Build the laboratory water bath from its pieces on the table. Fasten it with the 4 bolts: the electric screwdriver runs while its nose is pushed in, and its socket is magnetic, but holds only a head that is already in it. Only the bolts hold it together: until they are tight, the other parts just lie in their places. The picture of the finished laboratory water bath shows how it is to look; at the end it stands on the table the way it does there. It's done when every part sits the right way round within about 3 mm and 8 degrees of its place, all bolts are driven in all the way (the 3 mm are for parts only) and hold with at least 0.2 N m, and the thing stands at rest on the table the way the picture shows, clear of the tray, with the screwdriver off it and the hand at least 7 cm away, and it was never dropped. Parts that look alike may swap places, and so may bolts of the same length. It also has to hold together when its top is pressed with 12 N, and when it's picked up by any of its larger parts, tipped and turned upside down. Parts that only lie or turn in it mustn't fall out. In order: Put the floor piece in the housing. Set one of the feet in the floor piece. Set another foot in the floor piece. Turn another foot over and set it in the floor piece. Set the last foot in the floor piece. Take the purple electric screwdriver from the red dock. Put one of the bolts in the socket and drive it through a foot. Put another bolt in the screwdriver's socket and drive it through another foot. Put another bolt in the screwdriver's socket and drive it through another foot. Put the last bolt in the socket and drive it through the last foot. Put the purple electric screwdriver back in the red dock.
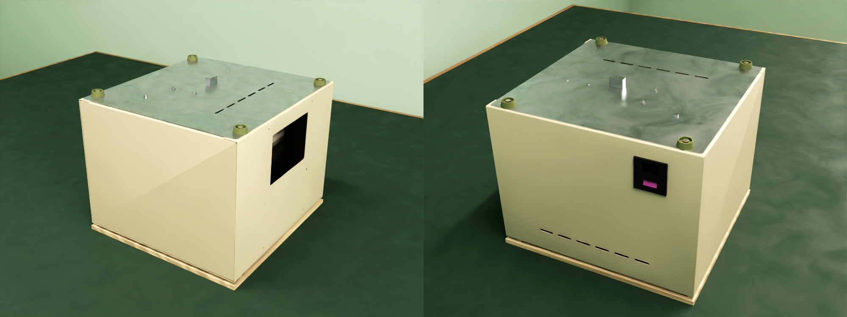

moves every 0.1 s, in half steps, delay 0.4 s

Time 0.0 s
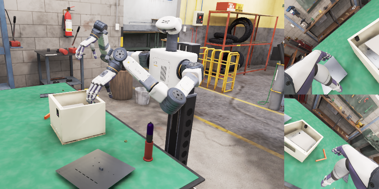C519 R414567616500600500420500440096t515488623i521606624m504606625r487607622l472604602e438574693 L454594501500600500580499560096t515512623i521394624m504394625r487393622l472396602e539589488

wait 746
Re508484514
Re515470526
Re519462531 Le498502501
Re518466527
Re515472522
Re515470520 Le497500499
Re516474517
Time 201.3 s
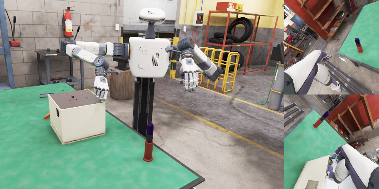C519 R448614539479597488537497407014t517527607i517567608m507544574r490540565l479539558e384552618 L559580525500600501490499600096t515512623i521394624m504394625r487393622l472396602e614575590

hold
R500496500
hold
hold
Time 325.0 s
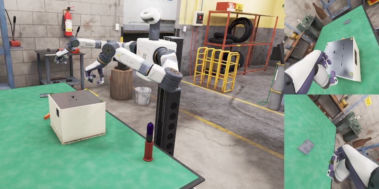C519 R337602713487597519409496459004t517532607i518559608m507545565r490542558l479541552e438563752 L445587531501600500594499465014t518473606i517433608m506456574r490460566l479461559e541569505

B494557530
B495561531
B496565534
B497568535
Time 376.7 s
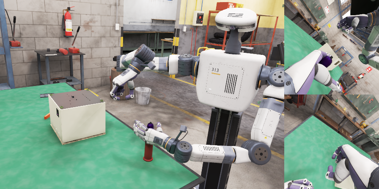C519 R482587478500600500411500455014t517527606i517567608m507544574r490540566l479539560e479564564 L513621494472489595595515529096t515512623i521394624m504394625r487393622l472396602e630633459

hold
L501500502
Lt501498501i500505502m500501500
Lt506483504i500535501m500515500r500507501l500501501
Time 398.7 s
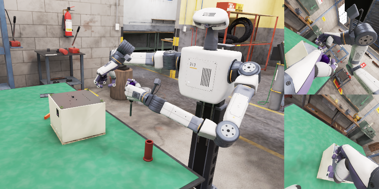C519 R453587526500600501406500467014t517527606i517567608m507544574r490540566l479539560e461564612 L485583540485490598598513517000t535437603i520464569m505464569r491468565l478470563e588613464

B490428466
Li501491491 B491427466
B493428466
B496429466
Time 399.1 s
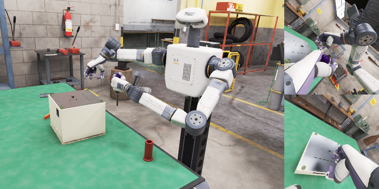C519 R432587564500600500403500477014t517527606i517567608m507544574r490540566l479539560e448564649 L465583575494490599599513507000t535437603i520464569m505464569r491468565l478470563e560613489

B498430467
Ll500490482 B499433468
B500435469
B502439471
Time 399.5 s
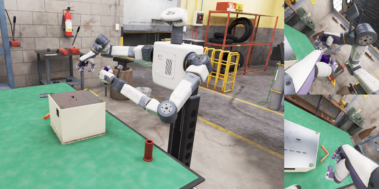C519 R414587601500600500401500486014t517527606i517567608m507544574r490540566l479539560e439564679 L447583608503490599599513498000t535437603i520464569m505464569r491468565l478470563e538613510

B504443473
B504448475
B504453477
B505459480
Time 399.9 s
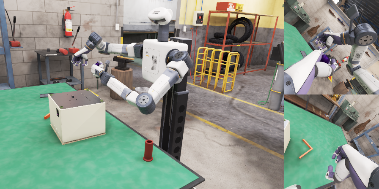C519 R396587638500600500400500495014t517527606i517567608m507544574r490540566l479539560e429564714 L430583642513490599598513489000t535437603i520464569m505464569r491468565l479470563e511613537

B505466483
B504472486
B504479490
B503485493
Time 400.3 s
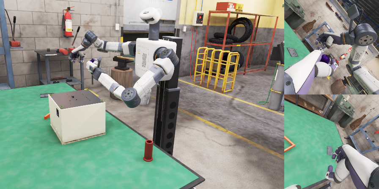C519 R382587669500600500400500503014t517527606i517567608m507544574r490540566l479539560e421564746 L417583671521490597597513481000t535437603i520464569m505464569r491468565l479470563e486613562

Li500491491 B501492496
hold
hold
hold
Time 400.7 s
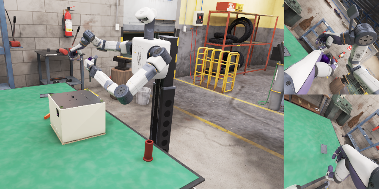C519 R377587682500600500400500506014t517527606i517567608m507544574r490540566l479539560e418564758 L411583682524490597597513477000t535437603i520464569m505464569r491468565l479470563e477613572

hold
hold
L501500502498500501500i501491491
Ll499490482
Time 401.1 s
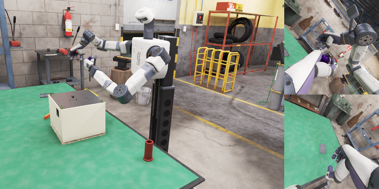C519 R377587682500600501400500507014t517527606i517567608m507544574r490540566l479539560e418564758 L411583682524490597597513477000t535437603i519463569m505464569r491468565l478470563e477613572

hold
hold
hold
Li502491491m501491488
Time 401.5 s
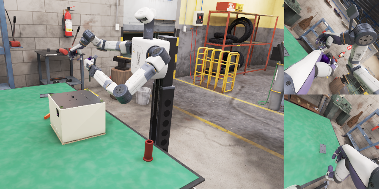C519 R377587682500600501400500507014t517527606i517567608m507544574r490540566l479539560e418564758 L411583683524491597596513477000t535437603i519463569m505464569r491468565l478470563e477613572

hold
hold
hold
Lm500491488l500490482
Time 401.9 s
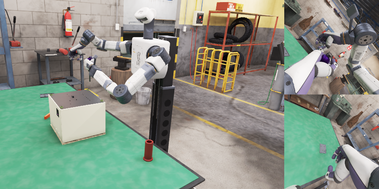C519 R377587682500600501400500507014t517527606i517567608m507544574r490540566l479539560e418564758 L411583683524491597596513477000t535437603i520464569m506464569r491468565l478470563e477613572

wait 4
Lm499491488
Li501491491
hold
hold
R498502501i500499500
R486514502
R471530503499498503500
R450552505497496503500t500503499i500497499m500500499r500500499l500500499
R436568507495494504500t500506498i501495498m500500497r500500497l500500497
R423576508495494504500t501509497i502491496l501500497 Ll499490482
R421578507495494504500t501508498m500500497r500500497 Li500491490
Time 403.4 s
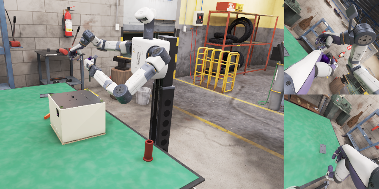C519 R375589683500600501400500506013t517527606i517566608m507544574r490540566l479539560e418565759 L411583683524491597596513477000t535437603i520464569m505464569r491468565l479470563e477613572

R422580511495494504500t501507498i501493498m500500497r500500497l501501498
R425580512496494506500t500503499i500498500m500500497l500500498
R425584512494496507500t499494503i498506504m500499503r500500504l500499502
R421588509494496507500t499494504i499506504m499500505 Lm500491488
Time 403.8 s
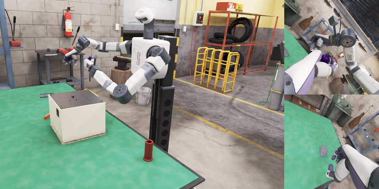C519 R364600684498600498400498503005t518532605i518561606m507544572r490540563l479539557e420568760 L411583683524491597596513477000t535437603i520464569m505464569r491468565l479470563e477613572

R423586508493494505500e490524480 Li501491491
R424582510495494504500t500499500i500500501l500500502
R426574509494494507500t500501500i500499500
R427574506494494507500
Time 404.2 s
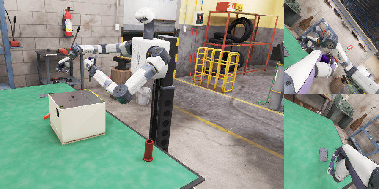C519 R346618686495600495400495499001t518535605i518559606m507543571r491540563l479539557e419575758 L411583683524491597597513477000t535437603i519464569m505464569r491468565l478470563e477613572

R426574505493494505500t500503499i500497498r500500499
R426580505495496504500t501507497i501494497m500500497r500500497l500501498 Li502491491l500490483
R427580506495496504500t501511495i502490495l501500497
R432574509495496504500t501510495i502491495m500500497r500500497l501500497
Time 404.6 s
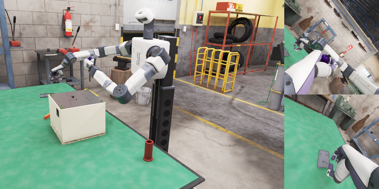C519 R331634687493599491400492495004t517533606i518561608m506543574r490540566l479539559e416580752 L411583683524491597597513477000t535437603i519464569m505464569r491468565l478470563e477613572

R443558508495496504500t501508496i501493496m500500497r500500497l501500497
R458540504t501505498i501495499m501500497 Lm501491488
R477520501t499494503i498505504m500499503r500500502l499500503
R491508499499500503500i499505504m500499504l499501504
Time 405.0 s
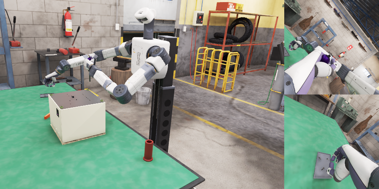C519 R316650689491599487401490492000t518541603i520554604m506543571r490540563l479539557e412587741 L411583683524491597597513477000t535437603i520463569m505464569r491468565l478470563e477613572

Rm500501505
Rm500501502r499500502l500500502
Rr500500502 Lm500491488
Rm500500501r500500502
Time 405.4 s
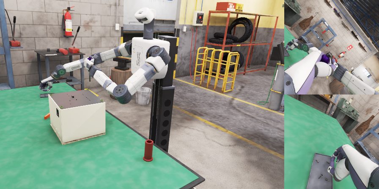C519 R309657689490598485401489490000t518540605i519555606m506543571r491540562l479539557e410590734 L411583683524491597597513477000t535437603i520463569m506464569r491468565l479470563e477613572

Li501491490
hold
Lm499491488
hold
hold
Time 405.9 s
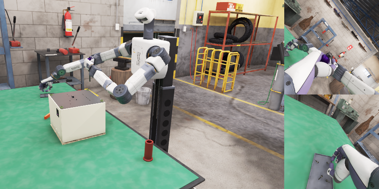C519 R309657689490598485401488490000t517536606i519558608m506543574r490540566l478539560e410590734 L411583683524491597596513477000t535437603i519464569m505464569r491468565l478470563e477613572

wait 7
Li500491491l499490482
hold
hold
Li501491491
Lm500490488
hold
hold
hold
hold
Lm501491487
hold
Li502491491
Lm500491487
hold
hold
hold
Ll500490483
Li501491491
hold
hold
hold
hold
hold
Lm500491486
hold
hold
hold
Lm499491487
hold
hold
hold
hold
Lm500491487
hold
hold
R500502500
R497508499
R494516496
R494518496 Ll499490483
R494518496
R496518500
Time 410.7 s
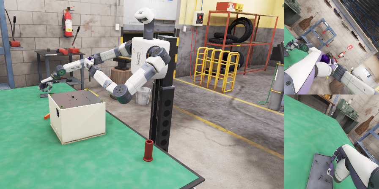C519 R309657689490598485401488490000t517536606i519558608m506543574r490540566l478539560e410591733 L411583683524491597596513477000t535437603i520464569m505464569r491468565l479470563e477613572

R496516500
R498514501
R498510501 Li500491491
R500510500 Lm500491488
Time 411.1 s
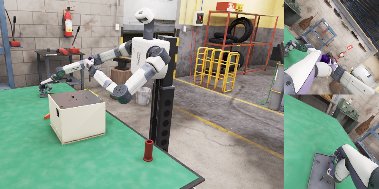C519 R308661689490598485401488490000t517536606i519558608m506543574r490540566l478539560e410592730 L411583683524491597596513477000t535437603i520464569m505464569r491468565l478470563e477613572

R498508501
hold
hold
Rt501499502 Li501491491
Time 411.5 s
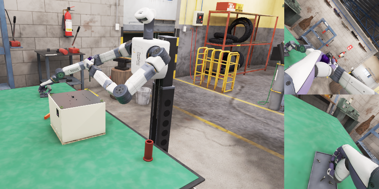C519 R307663689490598485401488490000t517536606i519558608m506543574r490540566l478539560e410593728 L411583683524491597596513477000t535437603i519463569m505464569r491468565l478470563e477613572

hold
Ll500490482
Rt500499502
Li502491491
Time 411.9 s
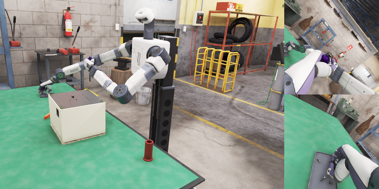C519 R307663689490598485401488490000t517537605i519558608m506543574r490540566l478539560e410593727 L412583683524491597596513477000t535437603i519463569m505464569r491468565l478470563e477613572

Rt500499503
Rt500498503
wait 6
Rt500503501i501495500
Rt500503500
Ri500494500
Rt500503500i500496499
Rt500500501i500499499 Li501491490
Rt500500499i501497498m500500499r500500499l500500499
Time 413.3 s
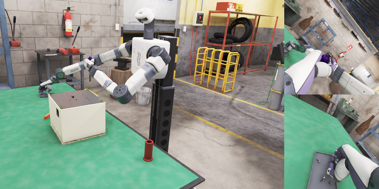C519 R307663689489598485401488490000t518538607i519556609m506543574r490540566l478539560e409593727 L412583683524491597596513477000t535437603i520463569m505464569r491468565l479470563e477613572

Rm500500497r500500497l501500497 Ll499490483
Lm500490488
Rt500501500m500500497r500500497
Ri500498499m500500497l500501498
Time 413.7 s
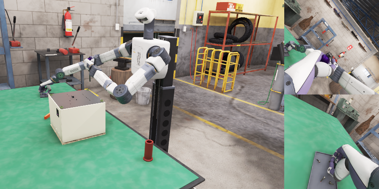C519 R307663689489598485401488490000t518540606i519553608m506543574r490540566l478539560e409593727 L412583683524491597596513477000t535437603i520464569m505464569r491468565l479470563e477613572

Rr500501498
Rm500500498
Rl500500499
hold
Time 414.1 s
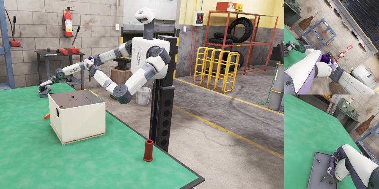C519 R307664689489598485401488490000t518539605i520552608m506543571r490540563l479539557e409593727 L411583683524491597596513477000t535437603i520464569m506464569r491468565l478470563e477613572

R503502501
R503498501 Li501491491
R500490500
R500482500
R500476500e496482512
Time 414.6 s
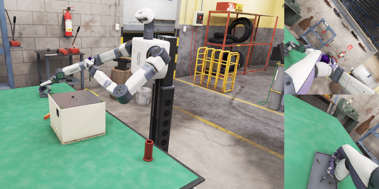C519 R307663689489598485401488490000t518539605i519552608m507544569r491541561l479540555e410593727 L412583683524491597596513477000t535437603i520464569m506464569r491468565l478470563e477613572

R503476501 Ll500490482
R501480502
R502488499
hold
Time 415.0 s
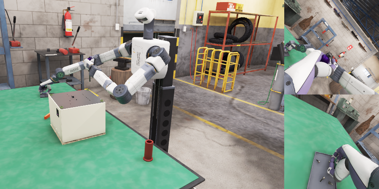C519 R307661689490598485401488490000t518539606i519552608m507543568r490541561l479540555e409592729 L411583683524491597596513477000t535437603i520463569m506464569r491468565l478470563e477613572

hold
R500500500t500502499
hold
hold
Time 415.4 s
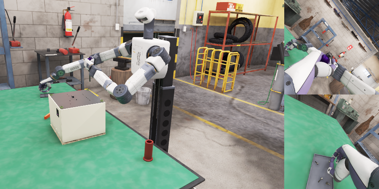C519 R307658689490598485401488490000t518539606i519552608m507543568r490541561l479540555e409590731 L411583683524491597596513477000t535437603i520463569m506464569r491468565l479470563e477613572

Lr500489487
hold
hold
hold
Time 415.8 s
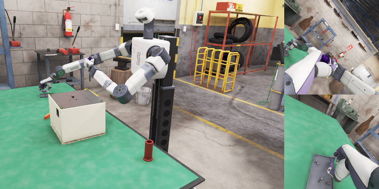C519 R307658689490598485401488490000t518539606i519552608m507543568r490541561l479540555e409590731 L411583683524491597596513477000t535437603i520463569m506464569r491468565l479470563e477613572

Ri500499500 Lr499489486
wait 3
Ri500498499
Ll499490483
hold
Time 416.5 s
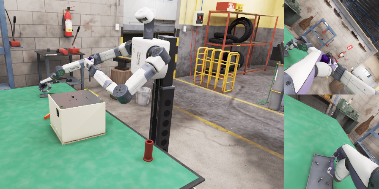C519 R307658689490598485401488490000t518539606i519552608m507543568r490541561l479540555e409590731 L411583683524491597596513477000t535437603i520463569m506464569r491468565l479470563e477613572

hold
Ll500490483
hold
hold
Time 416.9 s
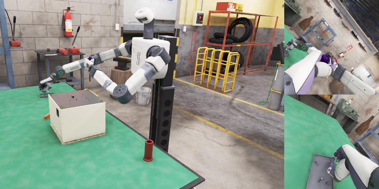C519 R307658689490598485401488490000t517539606i519552608m507543568r490541561l479540555e409590731 L411583683524491597596513477000t535437603i520463569m506464569r491468565l479470563e477613572

hold
Rt501503499 Lr499490486
Ri500499500
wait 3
Ll499490483
hold
Lr499490485
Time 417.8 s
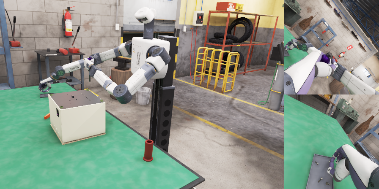C519 R307658689490598485401488490000t518539606i519552608m507543568r490541561l479540555e409590731 L411583683524491597596513477000t535437603i520463569m506464569r491468565l479470563e477613572

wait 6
Lm499491487
hold
hold
Li501492490
R502488499498498501500 L496492491l500490483
R504470498492496501500t500502498 L489482474
R514454492484490502500 L481468454r499489486
R527448482474486504500 L473460435m500491488
R542456470469484504500t500503498i500498499 L468450422
R554470458466482501500 L462446414497500499500
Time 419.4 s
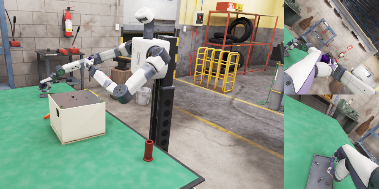C519 R308657689489598484401488490000t518539606i519552608m507543568r490541561l479540555e409590731 L411582681524490597597513477000t535437603i520464569m505464569r491468565l478470563e477612572

R558482448465480499500 L461442410
R556486447462480498500 L460440413e491460467
R554484447464480497500 L463438416498502501500i501491491
R555482449464482496500t501502499 L466438417
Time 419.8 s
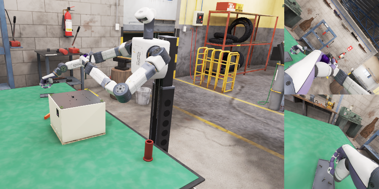C519 R315647683490593464403482482000t517540605i519552609m507543568r490541561l479540555e414589743 L404572666524491597597513477000t535437603i520464569m505464569r491468565l478470562e476607564

R557482448465482493500 L468442418
R556482447464480491500 L471442419e492456475
R555480449466480490500 L474450433
R557482450466480490500 L479462448r500489486
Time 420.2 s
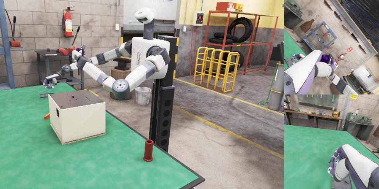C519 R326643671497581442406478474000t517540605i519552609m507543568r490541561l479540555e419593748 L397560649524492597596512477000t535437603i520463569m505464569r491468565l478470562e475599559

R558482452467482488500t500502499 L489480472
R558482452468482485500e516532487
R558482448469480483500 L500496500m500491488
R556486447469480483500
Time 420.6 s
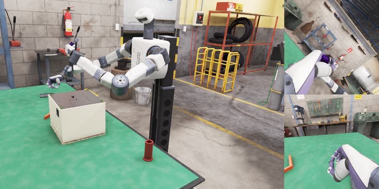C519 R336639661509567426408477468000t518540605i519552609m507543568r490541561l479540555e423600747 L392551636524492597596512477000t535437603i520463569m505464569r491468565l478470562e474593555

R556488447471482482500 L500500500r499489486
R556488447472482479500
R557486444472480479500 Ll499490483
R555488445473480477500
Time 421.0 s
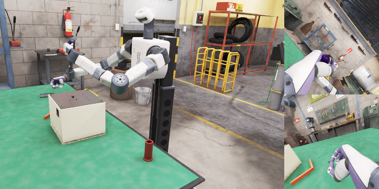C519 R350635650527545415411479460000t518540605i519552609m507543568r490541561l479540555e427609743 L391550634525492597596513477000t535437603i520463569m505464569r491468565l479470562e473591555

R555488445475482476500e506524467
R555486445477482475500
R557484444479482474500
R557482440480480472500 Lm501490488
